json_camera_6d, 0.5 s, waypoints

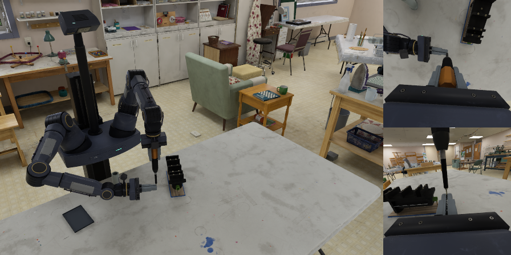R -184 297 1404, 98 -3 20, 19 49 -85, 2. L -171 139 1313, -2 86 50, 96 -12 24, 28. Base. Camera 1081, 1 -87 -50
{"right": {"position": [-0.184, 0.297, 1.404], "rotation": [0.070, -0.869, -0.490, 0.191, 0.494, -0.848], "gripper": 0.002}, "left": {"position": [-0.171, 0.139, 1.313], "rotation": [-0.262, -0.489, 0.832, 0.965, -0.117, 0.235], "gripper": 0.028}, "base": [0.000, 0.000, 0.000]}

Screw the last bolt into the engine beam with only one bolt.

{"right": {"position": [-0.184, 0.296, 1.404], "rotation": [0.069, -0.869, -0.490, 0.191, 0.493, -0.849], "gripper": 0.000}, "left": {"position": [-0.171, 0.138, 1.314], "rotation": [-0.909, -0.219, 0.354, 0.416, -0.443, 0.794], "gripper": 0.000}, "base": [0.000, 0.000, 0.000]}
